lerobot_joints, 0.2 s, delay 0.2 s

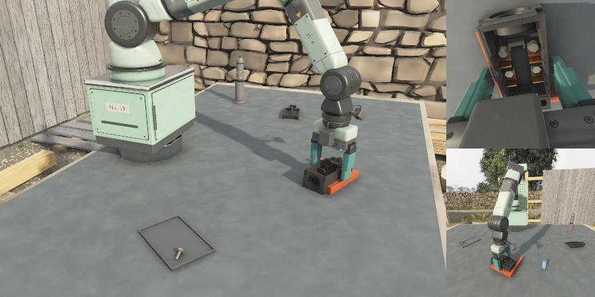R joints -16 65 -20 85 33 36 93, 544 -7 37, -1 0 -100, -92 40 1, 78. Camera 638 -919 476, -36 84 -40, 92 39 -1
{"j1.pos": -15.7, "j2.pos": 64.7, "j3.pos": -20.5, "j4.pos": 85.4, "j5.pos": 32.6, "j6.pos": 36.1, "j7.pos": 92.7, "grip.pos": 83}

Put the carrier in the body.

{"j1.pos": -16.3, "j2.pos": 61.9, "j3.pos": -21.3, "j4.pos": 86.7, "j5.pos": 31.9, "j6.pos": 37.7, "j7.pos": 92.9, "grip.pos": 83}
